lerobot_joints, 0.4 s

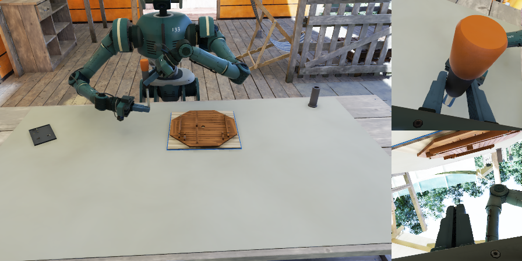R joints 22 49 -38 107 -51 43 -79, 427 -79 131, 17 98 -11, -98 17 0, 2. L joints 67 25 -53 111 -99 68 -4, 429 -67 270, 13 -79 -60, -99 -17 0, 29. Torso joints 331. Base. Camera 1610 95 793, -83 3 -55, 5 100 -1
{"right_j1.pos": 21.5, "right_j2.pos": 48.6, "right_j3.pos": -37.9, "right_j4.pos": 107.0, "right_j5.pos": -51.4, "right_j6.pos": 43.3, "right_j7.pos": -79.1, "right_grip.pos": 2, "left_j1.pos": 66.8, "left_j2.pos": 24.8, "left_j3.pos": -53.5, "left_j4.pos": 111.0, "left_j5.pos": -98.7, "left_j6.pos": 67.9, "left_j7.pos": -4.1, "left_grip.pos": 26, "t1.pos": 331.5, "forward.pos": 0.0, "left.pos": 0.0, "turn_left.pos": 0.0}

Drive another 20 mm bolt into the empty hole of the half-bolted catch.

{"right_j1.pos": 21.7, "right_j2.pos": 48.8, "right_j3.pos": -37.6, "right_j4.pos": 107.7, "right_j5.pos": -51.1, "right_j6.pos": 43.1, "right_j7.pos": -78.7, "right_grip.pos": 3, "left_j1.pos": 66.6, "left_j2.pos": 24.8, "left_j3.pos": -53.7, "left_j4.pos": 111.0, "left_j5.pos": -98.9, "left_j6.pos": 67.9, "left_j7.pos": -4.1, "left_grip.pos": 0, "t1.pos": 331.6, "forward.pos": 0.0, "left.pos": 0.0, "turn_left.pos": 0.0}
